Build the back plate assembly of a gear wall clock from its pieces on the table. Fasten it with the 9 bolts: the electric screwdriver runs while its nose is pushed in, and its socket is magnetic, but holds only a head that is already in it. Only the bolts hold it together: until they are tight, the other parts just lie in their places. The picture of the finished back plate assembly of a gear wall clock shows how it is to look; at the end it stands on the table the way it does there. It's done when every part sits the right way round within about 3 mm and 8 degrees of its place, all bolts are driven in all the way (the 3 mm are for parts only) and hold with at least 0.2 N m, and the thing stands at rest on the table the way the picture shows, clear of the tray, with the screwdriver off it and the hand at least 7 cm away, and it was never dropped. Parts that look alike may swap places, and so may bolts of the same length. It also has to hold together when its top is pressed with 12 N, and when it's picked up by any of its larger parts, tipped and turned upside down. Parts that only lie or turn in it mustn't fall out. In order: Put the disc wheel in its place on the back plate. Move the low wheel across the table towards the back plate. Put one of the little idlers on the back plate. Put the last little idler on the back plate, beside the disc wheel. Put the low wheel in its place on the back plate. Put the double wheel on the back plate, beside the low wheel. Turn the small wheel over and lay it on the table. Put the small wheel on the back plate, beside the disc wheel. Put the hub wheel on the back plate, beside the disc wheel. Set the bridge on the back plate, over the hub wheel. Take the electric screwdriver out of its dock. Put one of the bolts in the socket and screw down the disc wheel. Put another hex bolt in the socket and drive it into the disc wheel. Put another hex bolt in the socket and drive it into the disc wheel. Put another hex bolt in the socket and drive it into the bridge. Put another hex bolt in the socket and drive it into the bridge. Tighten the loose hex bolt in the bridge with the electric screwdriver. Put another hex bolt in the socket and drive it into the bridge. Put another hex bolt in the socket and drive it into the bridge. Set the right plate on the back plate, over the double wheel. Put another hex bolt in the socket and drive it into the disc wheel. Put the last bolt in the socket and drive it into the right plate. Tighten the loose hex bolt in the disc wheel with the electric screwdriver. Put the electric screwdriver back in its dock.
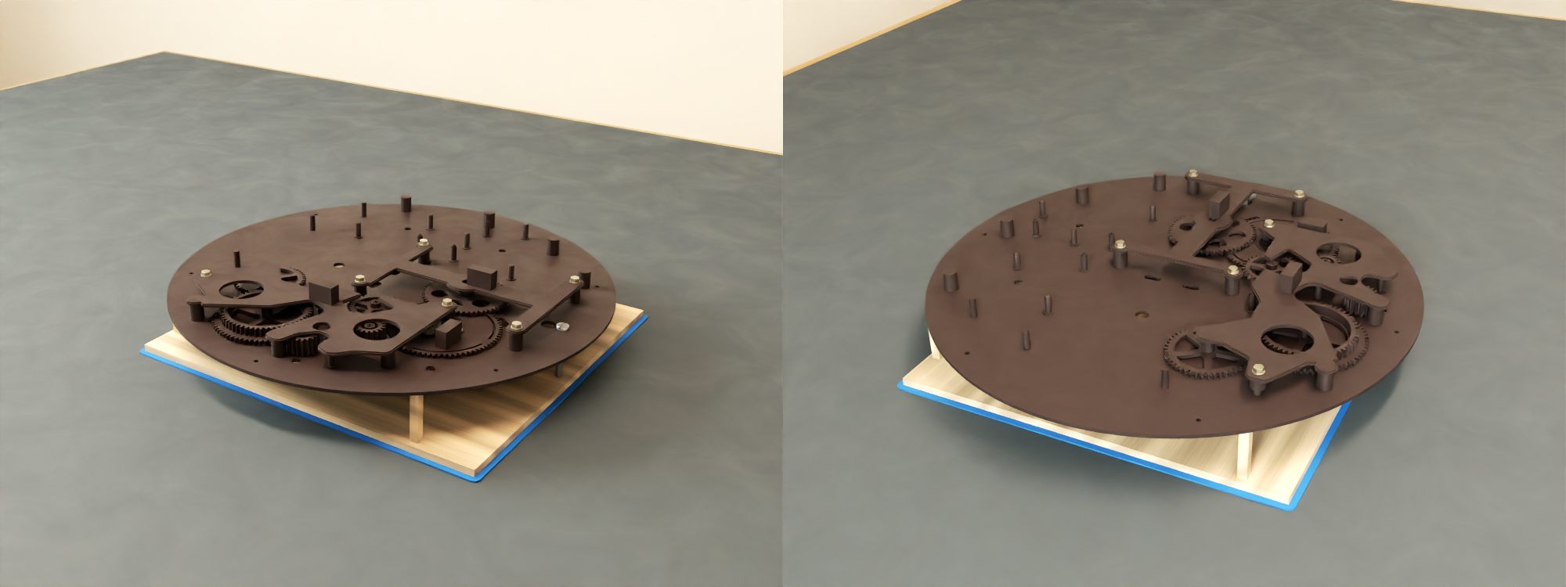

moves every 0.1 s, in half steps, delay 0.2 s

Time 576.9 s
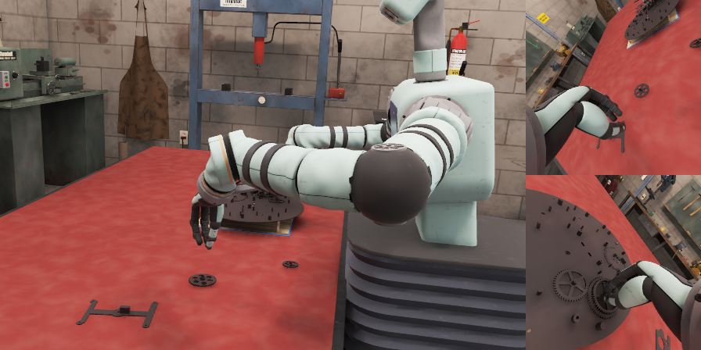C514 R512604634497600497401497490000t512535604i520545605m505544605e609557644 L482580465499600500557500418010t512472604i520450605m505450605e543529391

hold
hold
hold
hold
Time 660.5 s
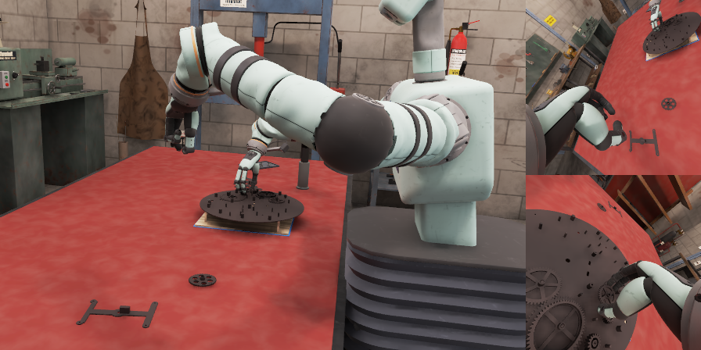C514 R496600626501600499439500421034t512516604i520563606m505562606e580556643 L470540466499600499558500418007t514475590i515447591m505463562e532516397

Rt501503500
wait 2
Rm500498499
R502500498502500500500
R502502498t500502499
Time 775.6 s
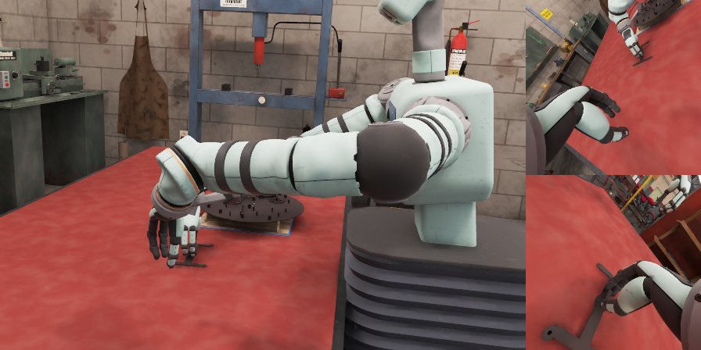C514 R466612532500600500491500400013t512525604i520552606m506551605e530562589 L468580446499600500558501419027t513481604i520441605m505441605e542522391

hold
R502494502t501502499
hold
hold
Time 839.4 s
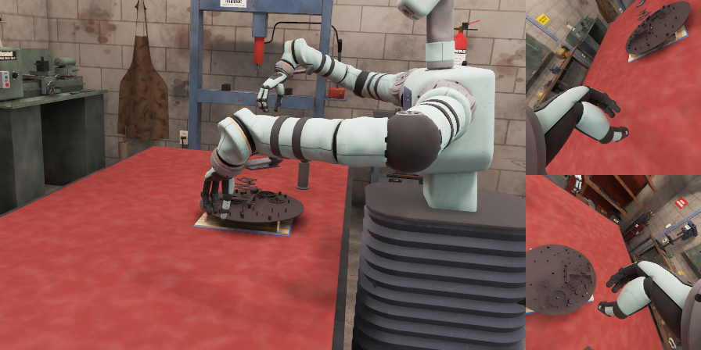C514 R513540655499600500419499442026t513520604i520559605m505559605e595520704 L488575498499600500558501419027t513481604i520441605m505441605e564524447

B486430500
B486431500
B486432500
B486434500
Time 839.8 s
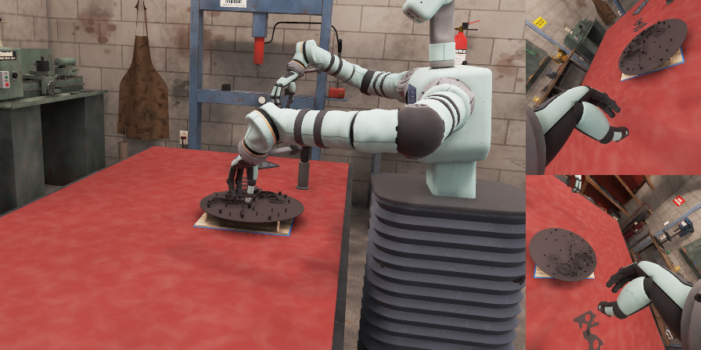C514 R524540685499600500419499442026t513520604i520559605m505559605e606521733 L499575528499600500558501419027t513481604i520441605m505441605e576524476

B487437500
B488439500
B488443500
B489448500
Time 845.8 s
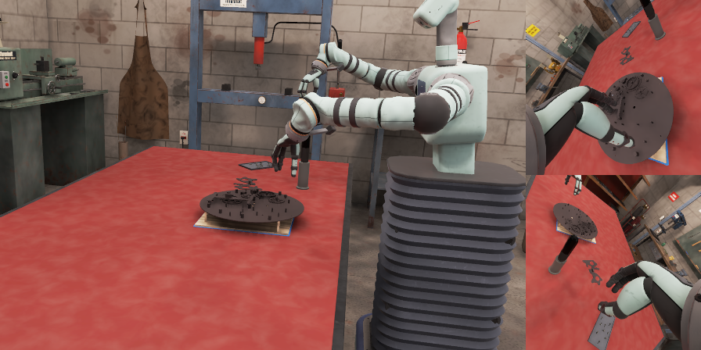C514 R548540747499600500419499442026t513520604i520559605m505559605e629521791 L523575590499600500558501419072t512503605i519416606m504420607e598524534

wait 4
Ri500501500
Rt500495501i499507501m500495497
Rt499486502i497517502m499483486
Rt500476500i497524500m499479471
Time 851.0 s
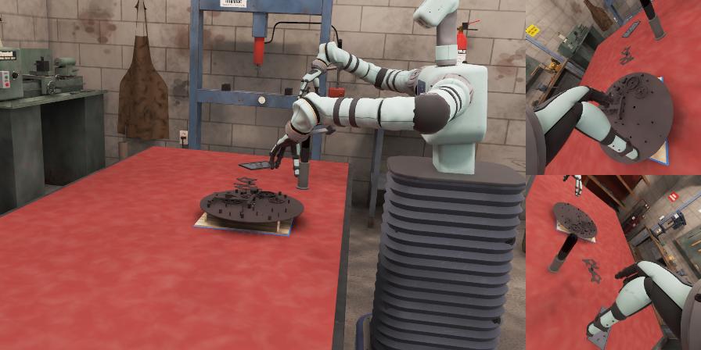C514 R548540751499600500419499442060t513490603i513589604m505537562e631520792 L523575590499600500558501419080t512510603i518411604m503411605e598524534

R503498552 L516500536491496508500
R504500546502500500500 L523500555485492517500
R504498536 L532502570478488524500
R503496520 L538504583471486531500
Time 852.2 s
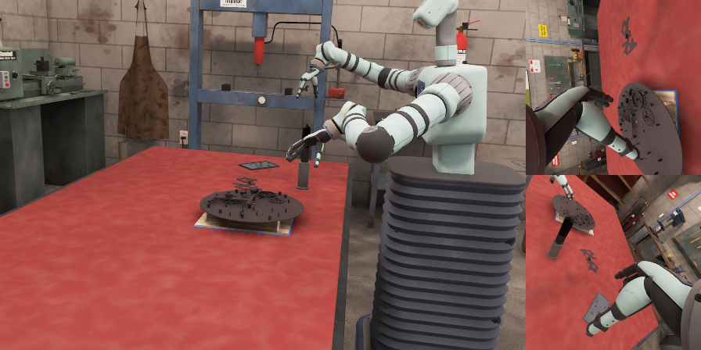C514 R548540766500600500419500442060t513490603i513589604m505537562e634519793 L539577633455572447578503438080t512510603i518411604m503411605e573556572

L542506580478538524500
L539508579477542522500
L540510581477544522500e464468567
L538510585479544522500
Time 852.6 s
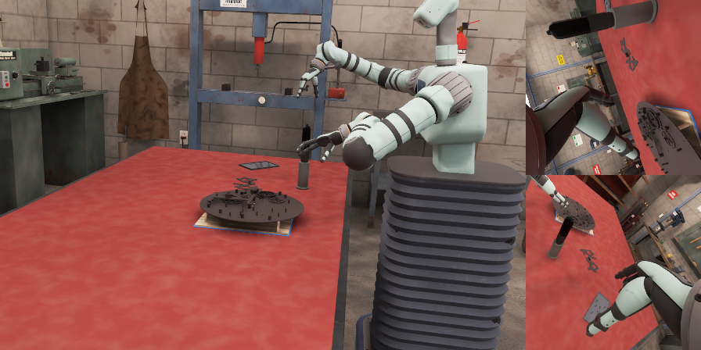C514 R549540767499600500419500442060t513490603i513589604m505537562e634519793 L547577653430550449561505421080t512510603i518411604m503411605e569559589

L536510585477544522500e470456578
L536510581477544522500
L537510575479542520500e479446579
L534508571479540520500
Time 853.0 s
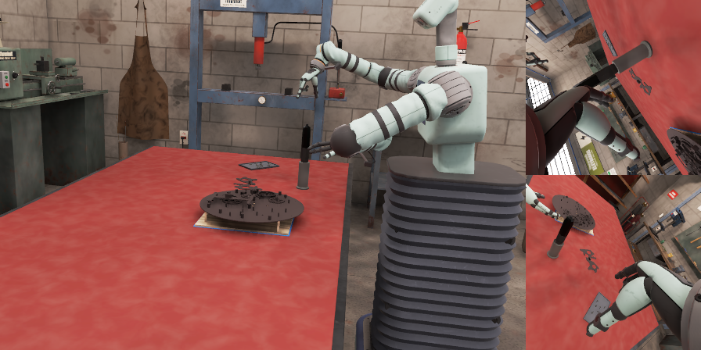C514 R548540767500600500419500442060t513490603i513589604m505537562e634519793 L555579673409527469531498405080t512510603i518411604m503411605e563551606

L528508570481538517500
L512512563486528512500
L495514554491516508500e503460554
L480514536494508503500
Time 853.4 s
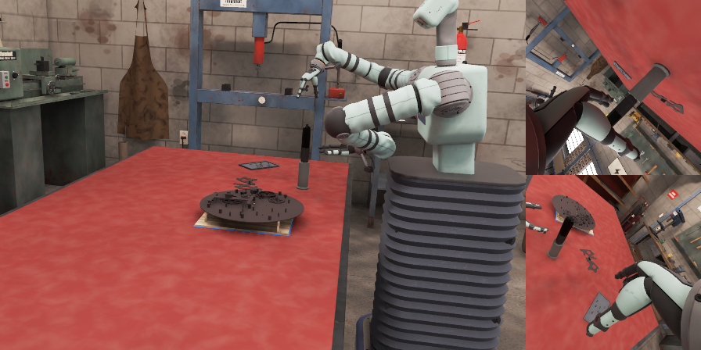C514 R548540767500600500419500442060t513490603i513589604m505537562e634519793 L562581691401510494504487401080t512510603i518411604m503411605e561541622

L470514515498504498500
L470510503
L475502498
L485500496
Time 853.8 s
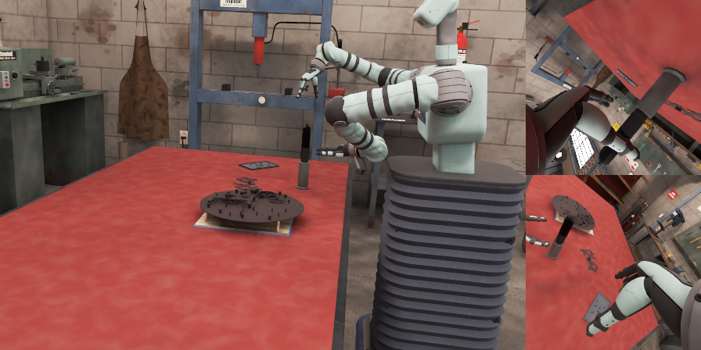C514 R548540767499600500419500442060t513490603i513589604m505537562e634519793 L556585698400507499499483401080t512510603i518411604m503411605e561536626

hold
L502496498
hold
hold
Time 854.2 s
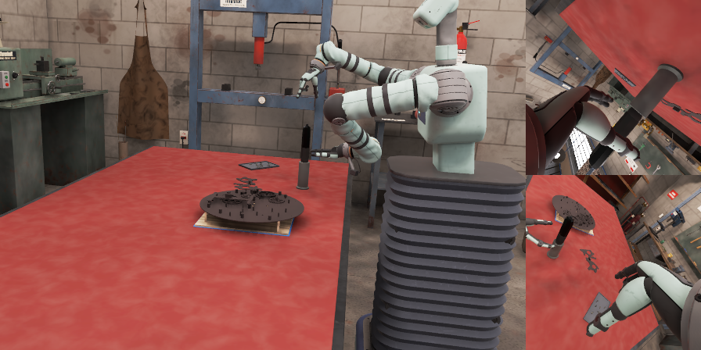C514 R548540766499600500419500442060t513490603i513589604m505537562e634519793 L554585698400508500499483401080t512510603i518411604m503411605e561535626

hold
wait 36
L495496497
L481492493
L468492491e491472495
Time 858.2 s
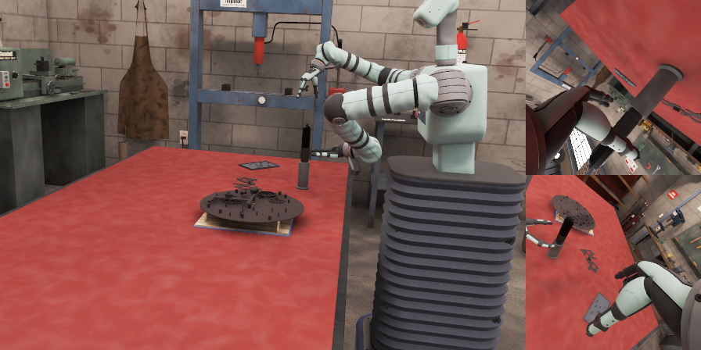C514 R548540767499600500419500442060t513490603i513589604m505537562e634519793 L553585698400508500499483401080t512510603i518411604m503411605e561535626

L460494490
L454494491
L455496495
L459496497e496478501
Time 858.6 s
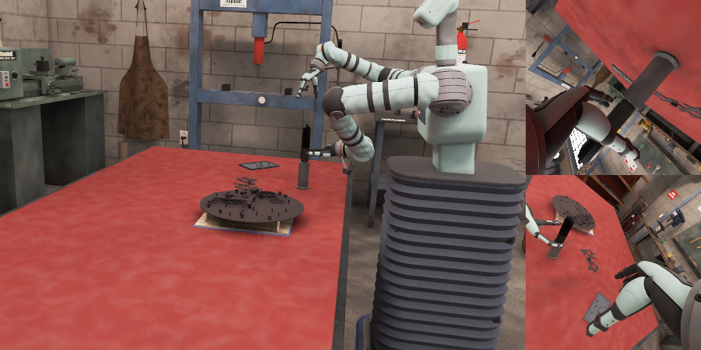C514 R548540767499600500419500442060t513490603i513589604m505537562e634519793 L544584696400508500499483401080t512510603i518411604m503411605e559529624

L463500496
L469500497
L477498496
L485498494
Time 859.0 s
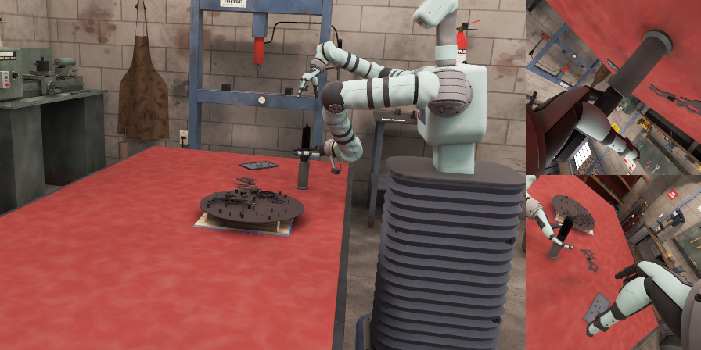C514 R548540767499600500419500442060t513490603i513589604m505537562e634519793 L536585696400508500499483401080t512510603i518411604m503411605e558526623

L493498495
hold
hold
L497498496500500502500t500496501i500503501m500505500
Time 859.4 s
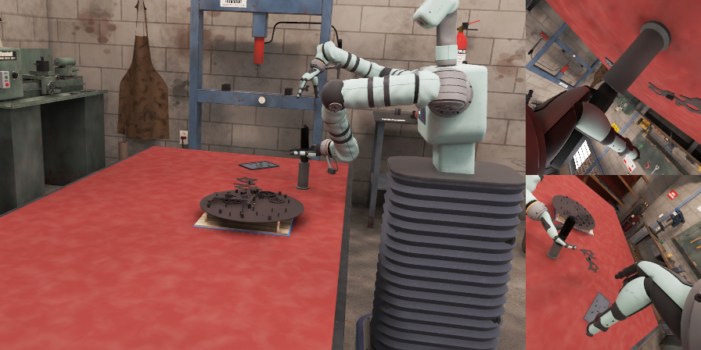C514 R549540767499600500419500442060t513490603i513589604m505537562e634519793 L534585696400508500499483401080t512510603i518410604m503411605e558525623

hold
Lt500494501m500505500
Lt500494500m500505500
Lt500495500m500505500
Lt500496500m500505500
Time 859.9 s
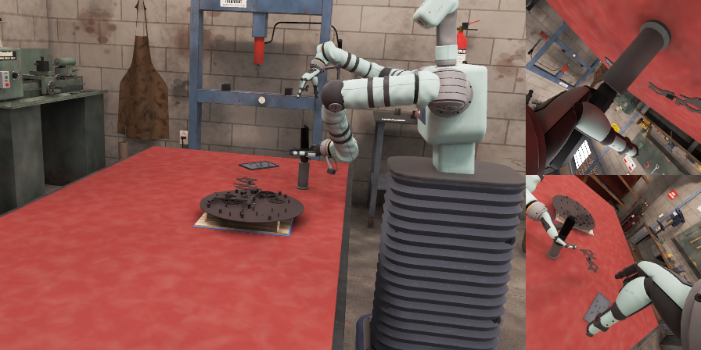C514 R548540767499600500419500442060t513490603i513589604m505537562e634519793 L534585696400508499499483401078t513505605i518412605m503416605e558525623

Lt500495500m500505500
Lt500495500m500505500
Lt500495500m500505500
Lt500495500m500505500
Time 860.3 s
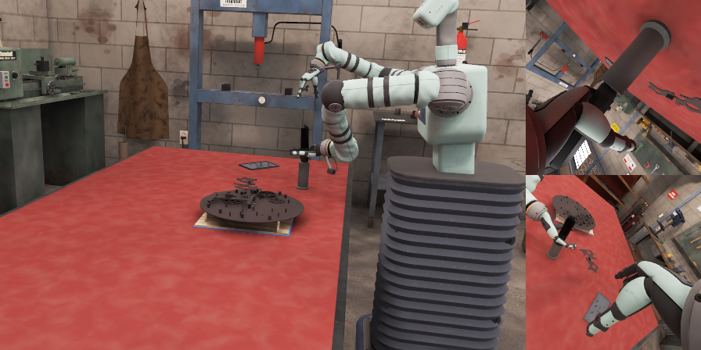C514 R548540767499600500419500442060t513490603i513589604m505537562e634519793 L534585696400508499499483401069t513499605i518412605m503422605e558525623

Lt500495500m500505500
Lt500495500m500505500
Lt500496500m500505500
Lt500496500m500505500
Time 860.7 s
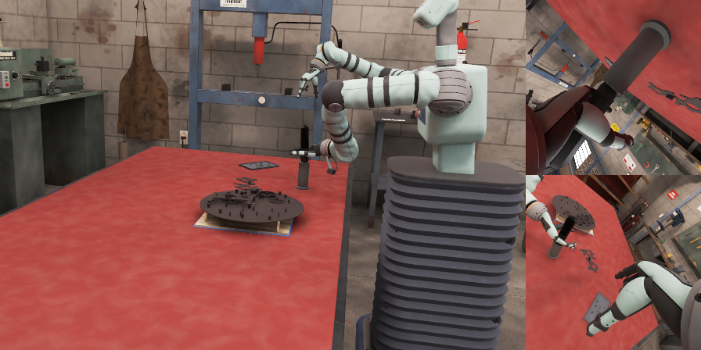C514 R548540767499600500419500442060t513490603i513589604m505537562e634519793 L534585696400508499499483401060t513493605i518412605m503428605e558525623

Lt500496500m500505500
Lm500505500
Lt500497500m500505500
Lt500497500m500505500
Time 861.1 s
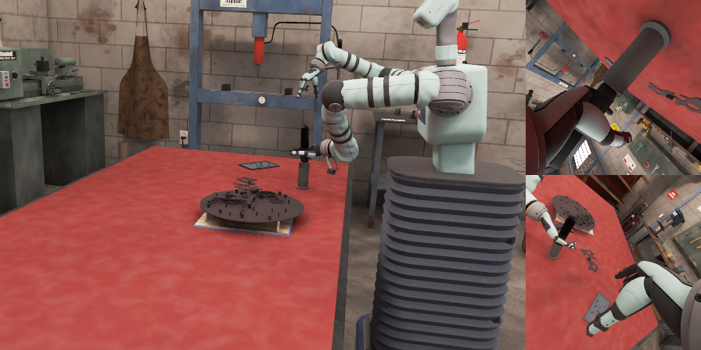C514 R548540767499600500419500442060t513490603i513589604m505537562e634519793 L534585696400508499499483401052t513488605i518412605m504434605e558525623

Lm500505500
Lt500497500m500505500
Lt500497500m500505500
Lt500497500m500505500
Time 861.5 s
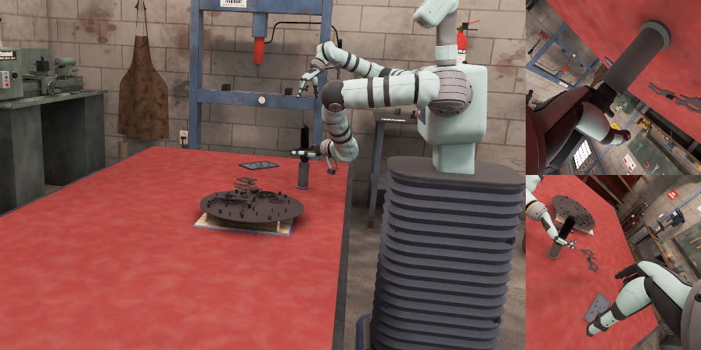C514 R548540767499600500419500442060t513490603i513589604m505537562e634519793 L534585696400508499499483401046t513485605i518412605m504441605e558525623

Lt500497500m500505500
Lt500497500m500505500
Lt500497500m500505500
Lt500497500m500505500
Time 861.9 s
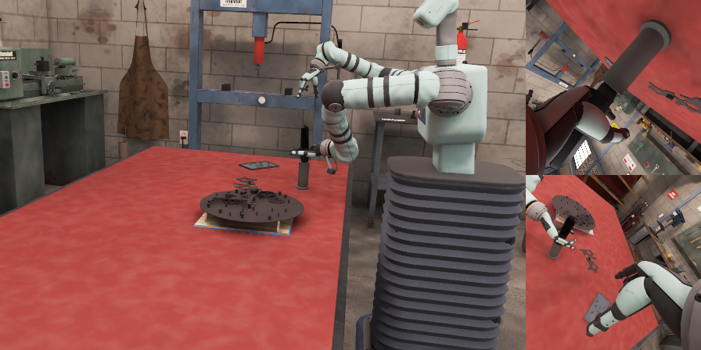C514 R548540767499600500419500442060t513490603i513589604m505537562e634519793 L534585696400508499499483401040t513482605i518412605m504447605e558525623

Lt500497500m500505500
Lt500497500m500505500
Lt500496500m500505500
Lt500496500m500499500
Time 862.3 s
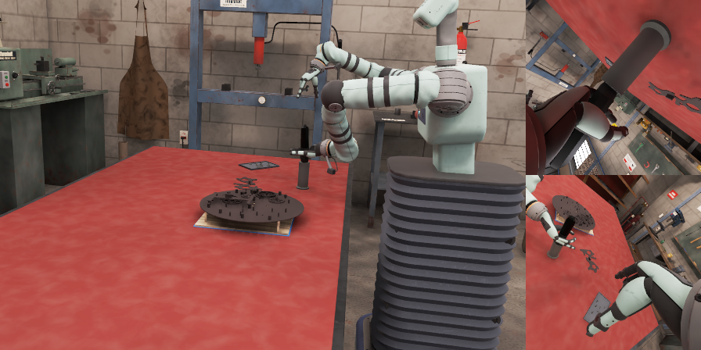C514 R548540767499600500419500442060t513490603i513589604m505537562e634519793 L534585696400508499499483401034t513479605i518412605m504453605e558525623

Lm500498500
Lt500497500
Lt500496500
Lt500496500
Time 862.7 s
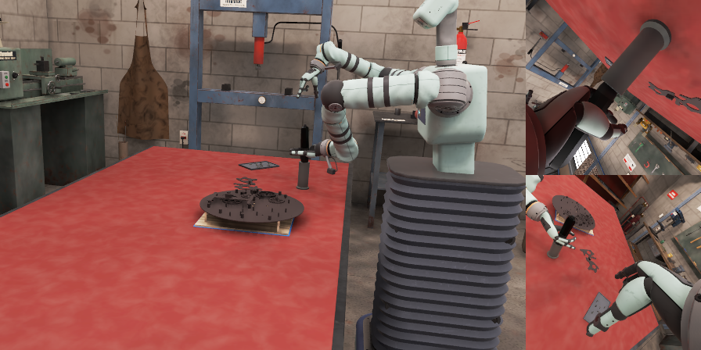C514 R548540767499600500419500442060t513490603i513589604m505537562e634519793 L534585696400507499499483401029t513475605i518413605m504453606e558525623

Lt500496500
Lt500496500
Lt500496500
Lt500496500
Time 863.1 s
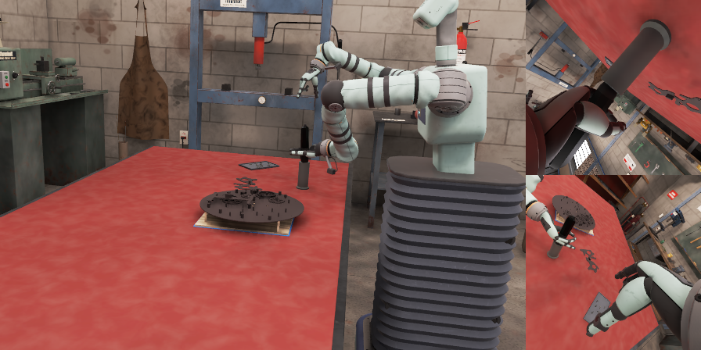C514 R548540767499600500419500442060t513490603i513589604m505537562e634519793 L534585696400507499499483401025t513470605i518413605m504452606e558525623

Lt500496500
Lt500496500
Lt500494498i500507502m500503499
Lt502484492i500515503m500507496
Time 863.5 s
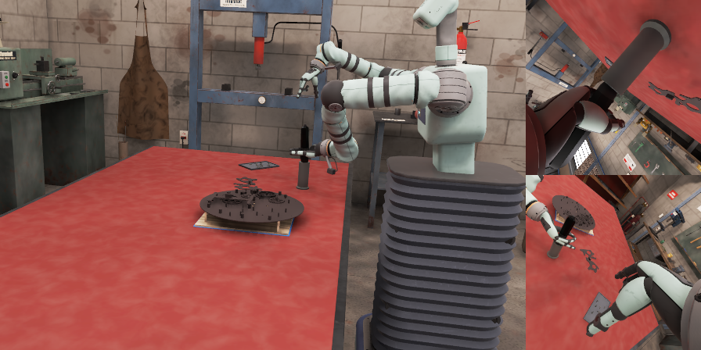C514 R548540767499600500419500442060t513490603i513589604m505537562e634519793 L534585696400507499499483401021t513466605i518413605m504452606e558525623

Lt503475485i499523503m501511495
Lt503476484i499522501m501510494
Lt502486490i499516500m500507497
Lt500496497
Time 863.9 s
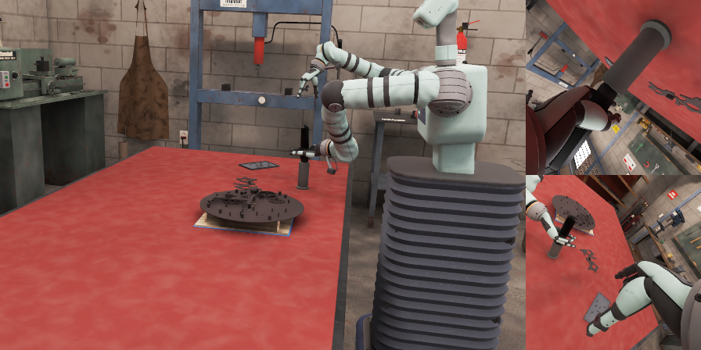C514 R548540767499600500419500442060t513490603i513589604m505537562e634519793 L534585696400507499500483401000t516447596i517429608m504460602e558525623

Lt499498499
Lt500489498i501514495m501509498
Lm501508499
Lt502485493i501510496
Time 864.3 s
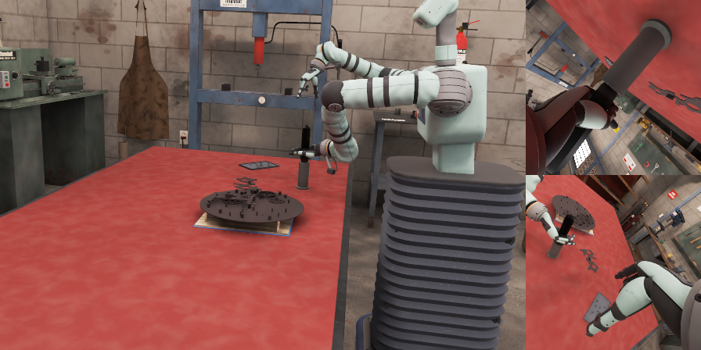C514 R548540767499600500419500442060t513490603i513589604m505537562e634519793 L534585696400507499500484401000t516445594i516436608m504465600e558526623

Lt503480487i500503499m501508496
L499498494i500502500m501510494
Lt503479486
Li500505500
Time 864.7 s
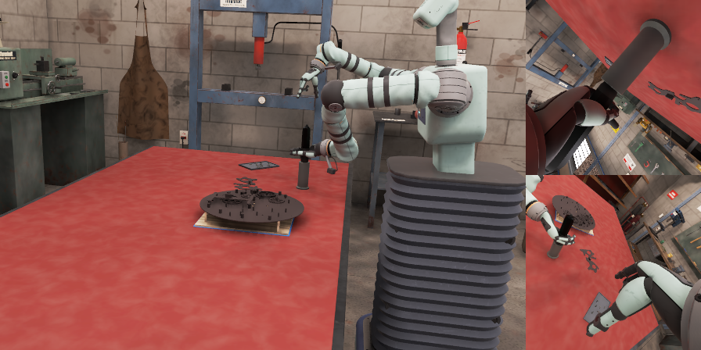C514 R548540767499600500419500442060t513490603i513589604m505537562e634519793 L534585696400508499500483401000t515447599i517439605m504464603e558525623

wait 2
Li500506499
Lt503479486
hold
Lt503479485i500505499
Lt503478485
Lm501511494
L499486494i500505500e500486502
L499470494t503478484
L499448496
L502432500e495452493
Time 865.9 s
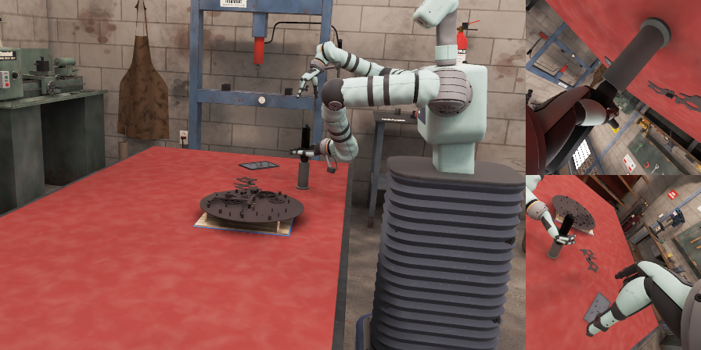C514 R548540767499600500419500442060t513490603i513589604m505537562e634519793 L533582695400507499499483402000t515447599i517438605m504464603e558522622

L504416501
L506404499e497432484
L503398491502496500500
L497402482502494500500t502478484e506428475
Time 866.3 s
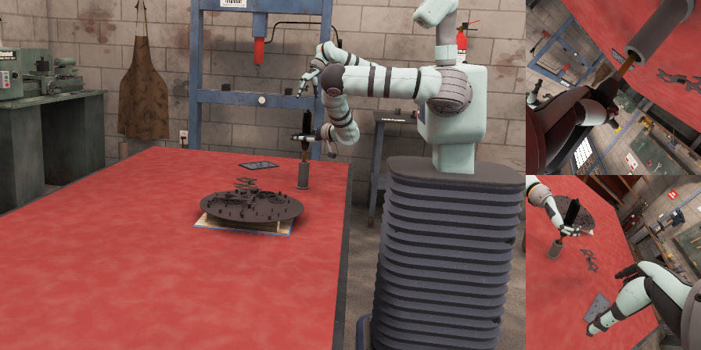C514 R548540767499600500419500442060t513490603i513589604m505537562e634519793 L533565695400507500499483402000t516446598i517438605m504464603e557509619

L486432452500490500500
L478466418500486498500e498468438
L472490403500486498500
L465496400500486498500e502488425
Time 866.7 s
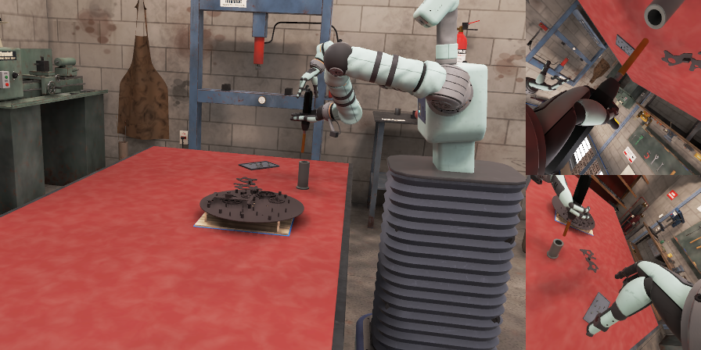C514 R549540767499600500419500442060t513490603i513589604m505537562e634519793 L531552685401508493505482402000t516446598i517438605m504465603e557498609

L465494398500484498500
L469496398500484498500t502477483e512486425
L472496401500484498500m501510494
L473496407500486498500e519486434
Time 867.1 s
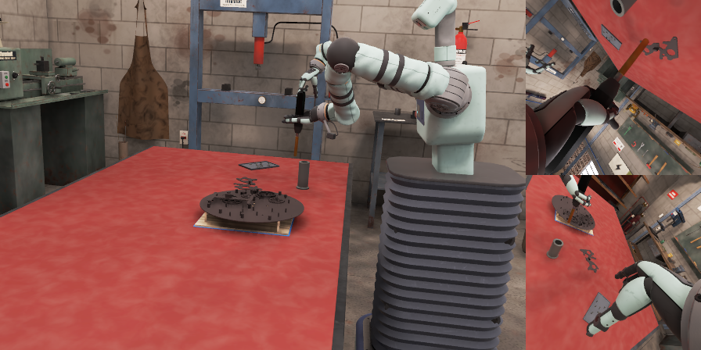C514 R548540766500600500419500442060t513490603i513589604m505537562e634519793 L523552663402510483515482403000t516446598i517438605m504465603e558495592

L472500413500486498500
L475500421500486498500
L480502430499488496500t503477482
L482498438500490498500e518490463
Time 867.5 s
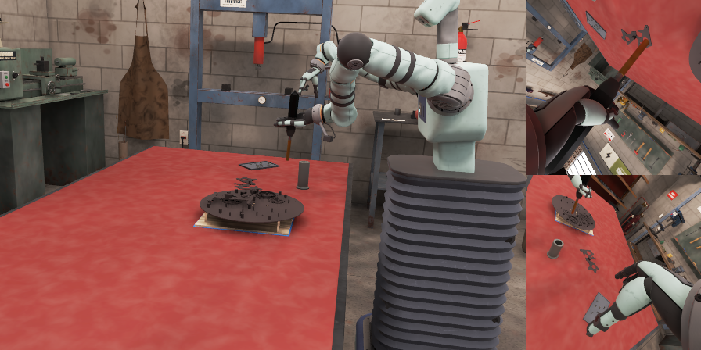C514 R548540766499600500419500442060t513490603i513589604m505537562e635519793 L517552644404511473524481405000t516446598i517438605m504465602e563493578

L485496448500492498500
L487496456500494498500
L490496465500496498500t502478483
L494498475500496498500
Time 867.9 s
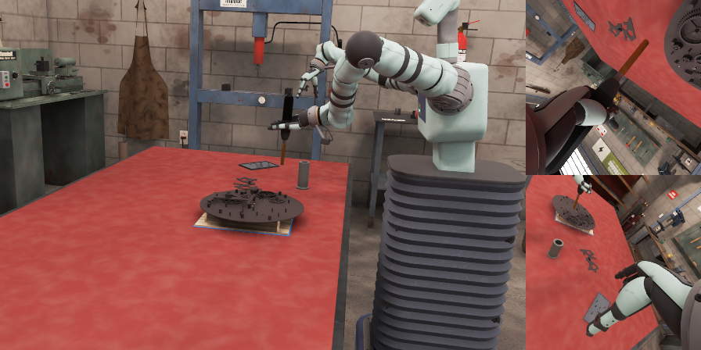C514 R548540766499600500419500442060t513490603i513589604m505537562e635518793 L513552632406512468530480407000t516444597i517437605m504465602e567492570

L498498486
L501496496500498500500
Lt502477482
Lm501510494
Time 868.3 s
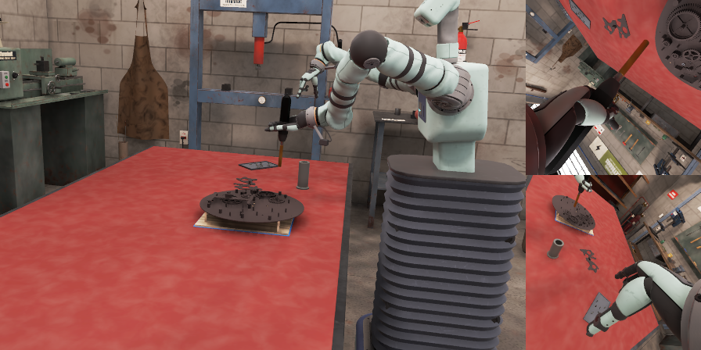C514 R548540766500600500419500442060t513490603i513589604m505537562e635518793 L511552629407512466531480407000t516444597i517437605m504465602e568491568

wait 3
Lm501509495
Lt502476481
hold
hold
Lt503476481m501510494
hold
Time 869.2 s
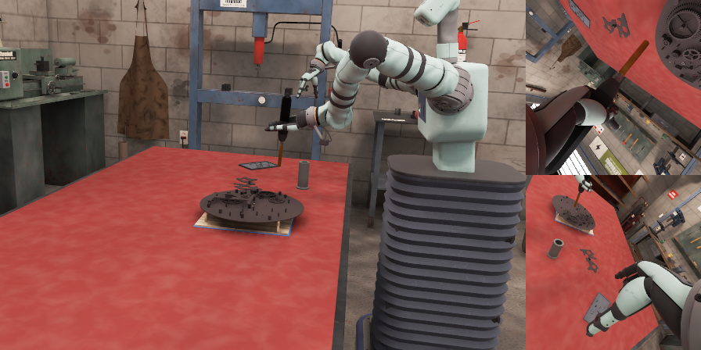C514 R548540766499600500419500442060t513490603i513589604m505537562e635518793 L511552629407512466532480407000t516445598i517437605m504466602e568491568

Lt503476480
hold
hold
hold
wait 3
